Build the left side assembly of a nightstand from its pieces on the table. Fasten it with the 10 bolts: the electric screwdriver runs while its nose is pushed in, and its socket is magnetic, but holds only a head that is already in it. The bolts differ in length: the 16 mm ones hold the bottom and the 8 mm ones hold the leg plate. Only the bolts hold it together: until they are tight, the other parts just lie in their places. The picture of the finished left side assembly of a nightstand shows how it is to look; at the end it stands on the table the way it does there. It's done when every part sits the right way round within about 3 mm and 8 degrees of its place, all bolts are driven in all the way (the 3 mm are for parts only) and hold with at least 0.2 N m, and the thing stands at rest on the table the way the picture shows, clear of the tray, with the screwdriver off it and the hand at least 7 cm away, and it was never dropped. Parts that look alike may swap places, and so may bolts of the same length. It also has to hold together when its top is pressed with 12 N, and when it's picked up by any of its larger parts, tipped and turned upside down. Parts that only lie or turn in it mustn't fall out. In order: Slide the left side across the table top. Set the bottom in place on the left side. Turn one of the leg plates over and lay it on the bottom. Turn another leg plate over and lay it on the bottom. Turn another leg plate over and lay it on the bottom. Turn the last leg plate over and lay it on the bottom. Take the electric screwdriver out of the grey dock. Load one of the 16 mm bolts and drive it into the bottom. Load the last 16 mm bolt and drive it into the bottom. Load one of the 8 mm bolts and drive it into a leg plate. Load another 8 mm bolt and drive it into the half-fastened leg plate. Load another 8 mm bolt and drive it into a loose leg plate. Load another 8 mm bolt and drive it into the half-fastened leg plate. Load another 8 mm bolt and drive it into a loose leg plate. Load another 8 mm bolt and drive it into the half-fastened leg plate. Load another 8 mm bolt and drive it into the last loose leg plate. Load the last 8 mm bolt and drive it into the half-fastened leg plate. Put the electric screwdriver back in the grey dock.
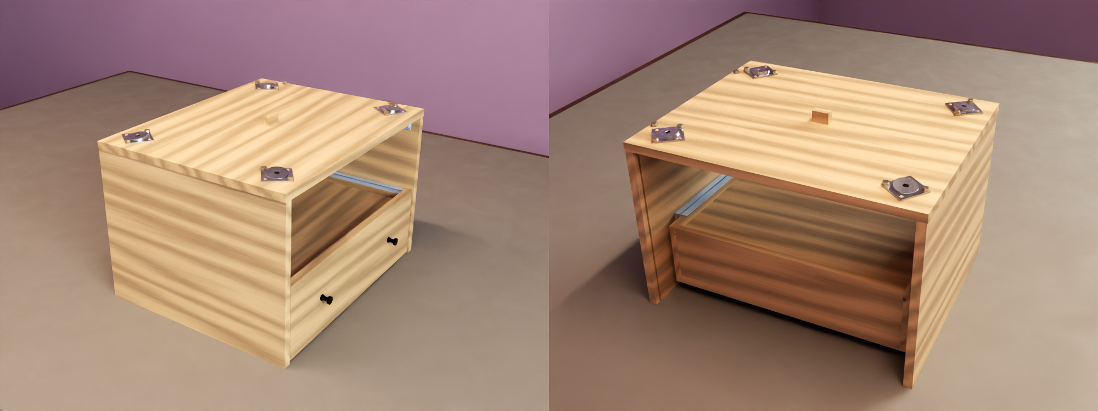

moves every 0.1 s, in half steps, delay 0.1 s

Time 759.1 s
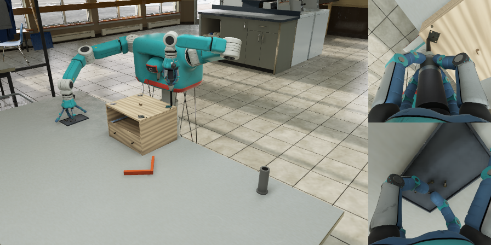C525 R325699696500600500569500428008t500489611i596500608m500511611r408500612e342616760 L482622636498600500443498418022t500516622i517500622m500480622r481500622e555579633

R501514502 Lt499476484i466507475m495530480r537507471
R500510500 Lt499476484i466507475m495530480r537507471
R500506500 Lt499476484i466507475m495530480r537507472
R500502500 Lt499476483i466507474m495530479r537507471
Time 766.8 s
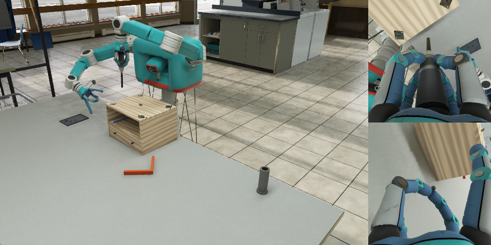C525 R370671693580541456461480410000t500495610i576500622m500506611r416500618e339627784 L414607668490599505447499415022t500516622i517500622m500480622r481500622e484572635

R533500493485524477500 L432528535502498503500t499475483i466507474m495530480r537506471
R534498490485520477500 L435532533t499476484i466507474m495530480r537506471
R541500483484516479500 L443540530502500503500t499476484i466507474m495530480r537506471
R546502475487512484500 L451548527502500503500t499476483i466507474m495530480r537506471
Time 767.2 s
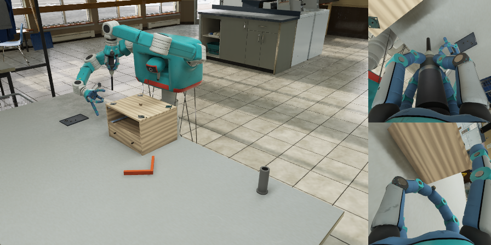C525 R377671690577522440443479420000t500495610i576500622m500506611r416500618e342636791 L399615675489599507448500414022t500516622i517500622m500480622r481500622e471575642

R544502472491506489500 L461550521t499475483i466507474m495530480r537506471
R539502475494502494500 L474546515499498503500t499475483i466507474m495530480r537506471
R527502482 L485532510t499476483i466507474m495530480r537506471
R516500492 L494518506t499476484i466507474m495530480r537506471
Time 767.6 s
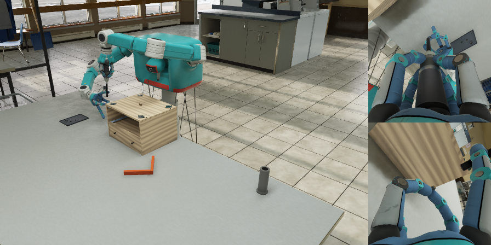C525 R385672684575512435438478424000t500495610i576500622m500506611r416500618e346644789 L391626679488599507449500414022t500516622i517500622m500480622r481500622e464581646

R506498498500500500500 Lt499476483i466507474m495530480r537506471
R503496501 L501498502t499475483i466507474m495530480r537506471
Lt499475483i466507474m495530480r537506471
Lt499476483i466507474m495530480r537506471
Lt499476484i466507474m495530480r537506471
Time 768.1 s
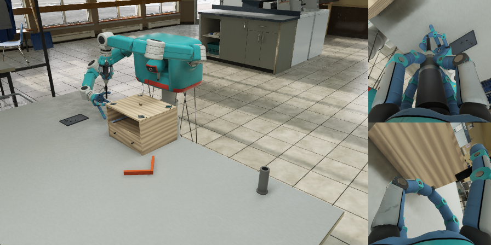C525 R386672683575512435438478424000t500495610i576500622m500506611r416500618e346645787 L390628679487599507449500414022t500516622i517500622m500480622r481500622e463583647

Lt499476483i466507474m495530480r537506471
Lt499475483i466507474m495530480r537506471
Lt499475483i466507474m495530480r537506471
Lt499476484i466507474m495530480r537506471
Lt499476484i466507474m495530480r537506471
Lt499475483i466507474m495530480r537506471
Lt499475483i466507474m495530480r537506471
Lt499476483i466507474m495530480r537506471
Lt499476484i466507474m495530480r537506471
Lt499476483i466507474m495530480r537506471
Lt499475483i466507474m495530480r537506471
Lt499475483i466507474m495530480r537506471
Lt499476484i466507474m495530480r537506471
Lt499476484i466507474m495530480r537506471
Lt499476483i466507474m495530480r537506471
Lt499475483i466507474m495530480r537506471
Lt499475483i466507474m495530480r537506471
Lt499476484i466507474m495530480r537506471
Rt500503498 Lt499476484i466507474m495530480r537506471
Lt499476483i466507474m495530480r537506471
Lt499475483i466507474m495530480r537506471
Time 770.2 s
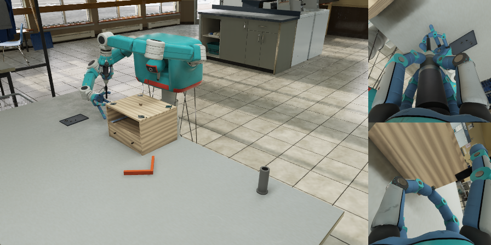C525 R386672683575512435438478424000t500495611i576500622m500505611r416500618e346645787 L390628679487599507449500414022t500516622i517500622m500480622r481500622e463583647

Lt499475483i466507474m495530480r537506471
Lt499476484i466507474m495530480r537506471
Lt499476484i466507474m495530480r537506471
Lt499476484i466507474m495530480r537506471
Lt499475483i466507474m495530480r537506471
Lt499475483i466507474m495530480r537506471
Lt499476484i466507474m495530480r537506471
Lt499476484i466507474m495530480r537506471
Lt499476483i466507474m495530480r537506470
Lt499475483i466507474m495530480r537506471
Lt499475483i466507474m495530480r537506471
Lt499476484i466507474m495530480r537506471
Lt499476484i466507474m495530480r537506471
Lt499476483i466507474m495530480r537506470
Lt499475483i466507474m495530480r537506471
R503488501 Lt499475483i466507474m495530480r537506471
R502480499 Lt499476484i466507474m495530480r537506471
R502470499 Lt499476484i466507474m495530480r537506471
R503466498 Lt499476483i466507474m495530480r537506470
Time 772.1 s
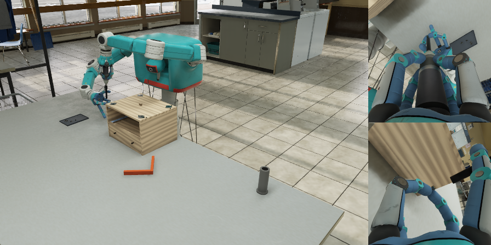C525 R386670683575512435438478424000t500495611i576500622m500505611r416500618e346644787 L390628679487599507449500414022t500516622i517500622m500480622r481500622e463583647

R503472498 Lt499475483i466507474m495530480r537506471
R502482499e491484497 Lt499475483i466507474m495530480r537506471
R501488502 Lt499476484i466507474m495530480r537506471
R501492502 Lt499476484i466507474m495530480r537506471
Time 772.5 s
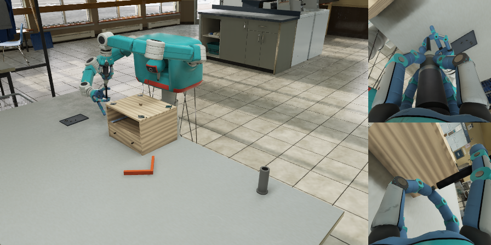C525 R387665682575513435438478424000t500495611i576500622m500505611r416500618e344640787 L390628679487599507449500414022t500516622i517500622m500480622r481500622e463583647

Lt499476483i466507474m495530480r537506470
Lt499475483i466507474m495530480r537506470
Lt499475483i466507474m495530480r537506471
Lt499476484i466507474m495530480r537506471
Lt499476484i466507474m495530480r537506471
Lt499476483i466507474m495530480r537506470
Lt499475483i466507474m495530480r537506470
Lt499475483i466507474m495530480r537506471
Lt499476484i466507474m495530480r537506471
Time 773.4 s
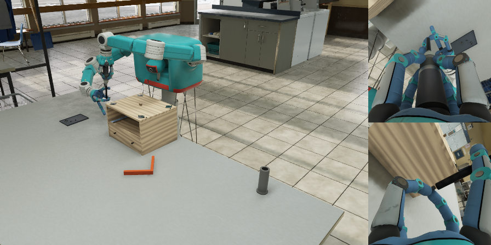C525 R387665682575512435438478424000t500495611i576500622m500505611r416500618e344640787 L390628679487599507449500414022t500516622i517500622m500480622r481500622e463583647

R501494502 Lt499476484i466507474m495530480r537506471
R503490501 Lt499476483i466507474m495530480r537506470
R503490501 Lt499475483i466507474m495530480r537506470
R503492501 Lt499475483i466507474m495530480r537506471
R500492500 Lt499476484i466507474m495530480r537506471
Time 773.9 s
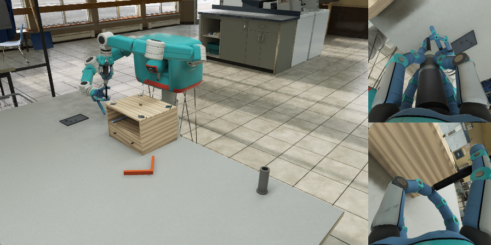C525 R387664682575512435438478424000t500495611i576500622m500505611r416500618e343639787 L390628679487599507449500414022t500516622i517500622m500480622r481500622e463583647

R500492500 Lt499476484i466507474m495530480r537506470
R502492499 Lt499476483i466507474m495530480r537506470
L501496502502496499500t499475483i466507474m495530480r537506471
R503494501 L501496502503480498500t499476483i466507474m495530480r537506470
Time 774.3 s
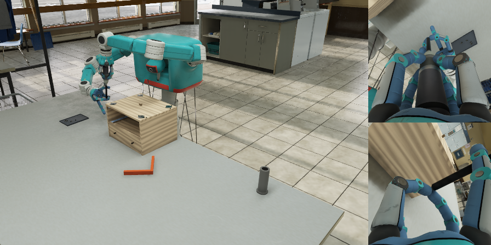C525 R387663682575512435438478424000t500495611i576500622m500505611r416500618e343639787 L390628679487599507449500414022t500516622i517500622m500480622r481500622e463583647

R501494502 L502496503505460497500t499476484i466507474m495530480r537506470
L502496503507440496500t499476484i466507474m495530480r537506470
L504496502507428496500t499476484i466507474m495530480r537506471
L504496502507422493500t499476484i466507474m495530480r537506471
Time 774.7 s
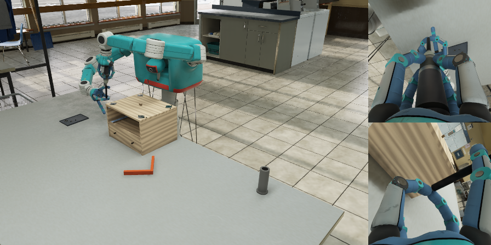C525 R387663682575512435438478424000t500494611i576500622m500505611r416500618e343639787 L390628679488599507482505402022t500516622i517500622m500480622r481500622e463582647

Rt500504497 L502496503509422492500t499476484i466507474m495530481r537506471
L501496504510422493500t499476483i466507474m495530480r537506471
Rm500494495 L501496502508424495500t499476484i466507474m495530480r537506471
R502494499 L501494502508428495500t499476484i466507474m495530480r537506471
